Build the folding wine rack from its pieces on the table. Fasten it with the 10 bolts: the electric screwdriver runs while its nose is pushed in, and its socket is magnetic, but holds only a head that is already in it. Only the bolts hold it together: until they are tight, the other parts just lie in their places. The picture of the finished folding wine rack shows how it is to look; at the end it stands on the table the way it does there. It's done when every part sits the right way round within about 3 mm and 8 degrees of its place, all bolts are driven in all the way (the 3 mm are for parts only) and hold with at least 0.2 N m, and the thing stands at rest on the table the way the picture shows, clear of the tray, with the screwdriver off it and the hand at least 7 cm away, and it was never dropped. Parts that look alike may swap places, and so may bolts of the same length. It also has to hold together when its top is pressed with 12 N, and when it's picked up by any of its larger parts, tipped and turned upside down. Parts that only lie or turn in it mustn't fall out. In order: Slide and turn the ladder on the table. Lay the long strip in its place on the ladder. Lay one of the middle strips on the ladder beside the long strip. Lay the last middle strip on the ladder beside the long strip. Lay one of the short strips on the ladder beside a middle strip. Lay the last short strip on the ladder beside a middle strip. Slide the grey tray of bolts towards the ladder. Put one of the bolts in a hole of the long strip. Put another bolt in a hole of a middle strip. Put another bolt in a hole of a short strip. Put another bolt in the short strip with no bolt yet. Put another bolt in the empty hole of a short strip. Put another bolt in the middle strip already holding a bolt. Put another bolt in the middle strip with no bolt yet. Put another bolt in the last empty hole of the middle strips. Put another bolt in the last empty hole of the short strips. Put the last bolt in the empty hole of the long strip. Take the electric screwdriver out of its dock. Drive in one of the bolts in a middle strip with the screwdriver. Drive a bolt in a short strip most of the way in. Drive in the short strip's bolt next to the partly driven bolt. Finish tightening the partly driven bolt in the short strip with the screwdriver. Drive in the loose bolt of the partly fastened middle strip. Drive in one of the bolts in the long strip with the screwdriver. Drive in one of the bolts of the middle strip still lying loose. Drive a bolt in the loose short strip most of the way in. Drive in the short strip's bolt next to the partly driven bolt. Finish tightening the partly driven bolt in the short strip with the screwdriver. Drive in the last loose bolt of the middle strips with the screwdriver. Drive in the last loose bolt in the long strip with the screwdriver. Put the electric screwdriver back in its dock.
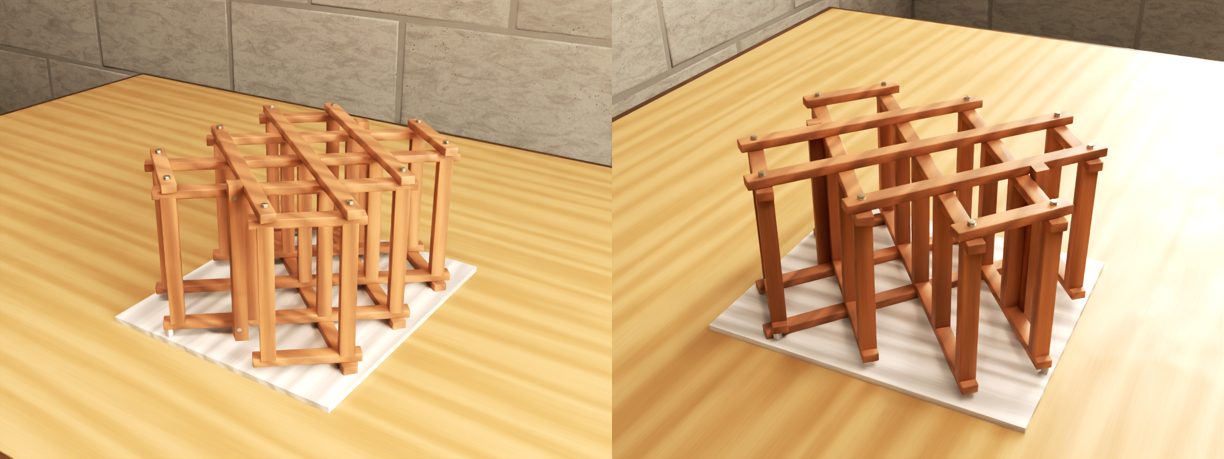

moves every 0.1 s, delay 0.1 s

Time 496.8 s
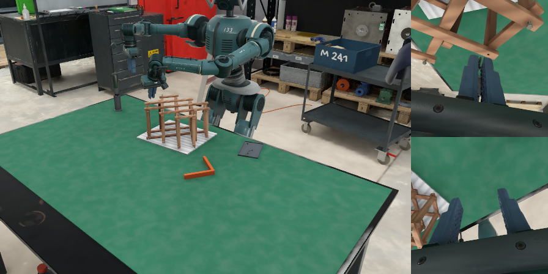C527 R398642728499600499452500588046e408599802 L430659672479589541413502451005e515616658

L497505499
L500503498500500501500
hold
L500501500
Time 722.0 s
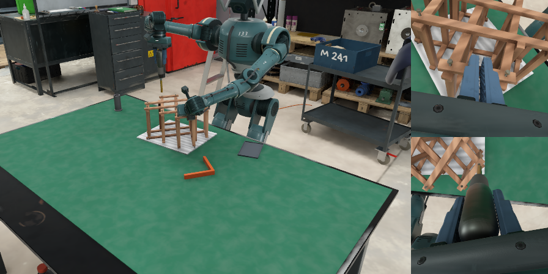C527 R442623697500600499407500537034e424587768 L474664634476552582596501528004e544626636

hold
hold
hold
hold
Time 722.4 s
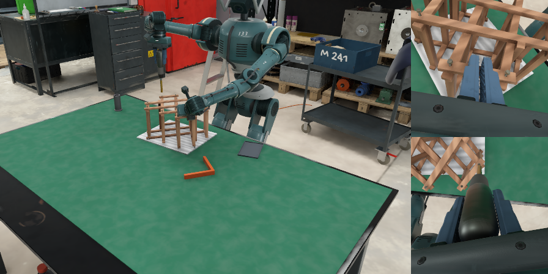C527 R442623697500600499407500537034e424587768 L474664634476552582596501528004e544626636

hold
hold
hold
hold
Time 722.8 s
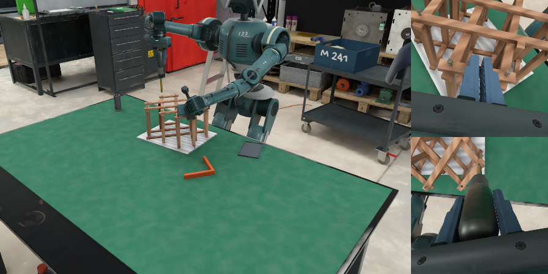C527 R442623697500600499407500537034e424587768 L474664634476552582596501528004e544626636

hold
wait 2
R502499499
R506500498
R513500496
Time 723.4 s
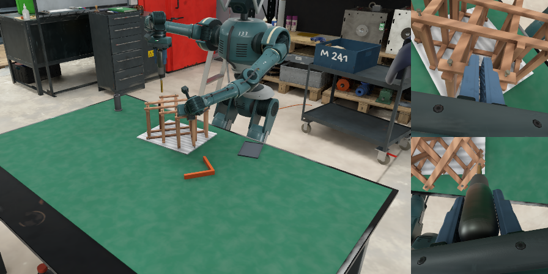C527 R442623697500600500407500537034e424587768 L474664634476552582596501528004e544626636

R523500494
R530499493e502493487
R532499492
R533500492
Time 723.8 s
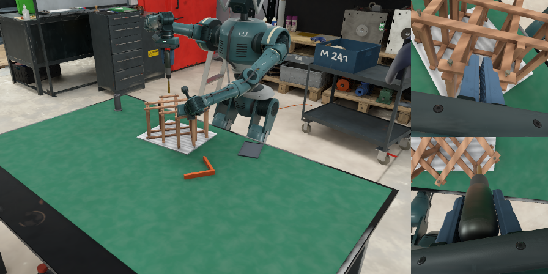C527 R455623694500600500407500537034e425584762 L474664634476552582596501528004e544626636

R533500492
R533500492
R531500492
R527500493
